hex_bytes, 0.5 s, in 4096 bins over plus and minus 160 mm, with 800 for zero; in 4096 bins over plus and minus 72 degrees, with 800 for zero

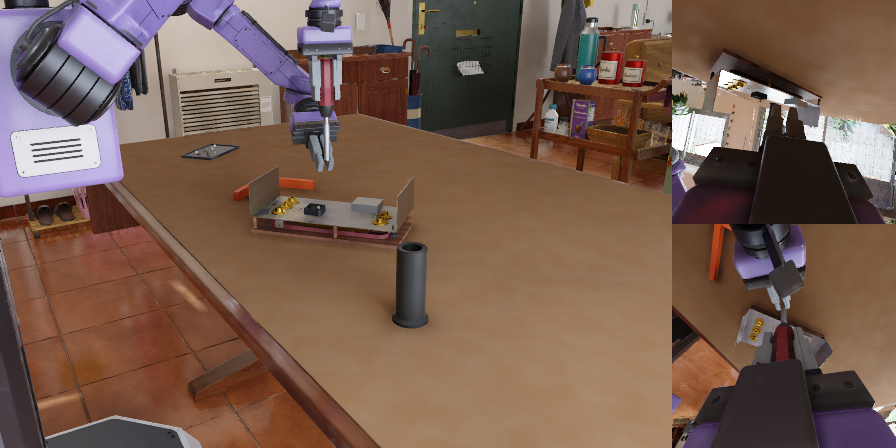R -23 169 1167, 0 100 0, 96 0 28, 28. L -29 309 1182, 23 59 -78, 96 0 28, 10. Base. Camera 1155, -1 35 94, 100 2 0

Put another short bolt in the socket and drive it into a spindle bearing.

8008057E1800800800FFF8657FB77D800800800E4B800800800
